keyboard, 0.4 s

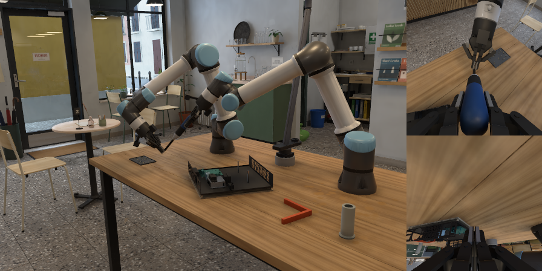R -232 455 1723, 64 76 -12, 19 0 98, 2. L -83 318 1697, -65 75 12, 2 -14 99, 32. Camera 567, -1 22 97, 100 3 0

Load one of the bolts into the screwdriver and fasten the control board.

R> x2 L> d1 r2 x32
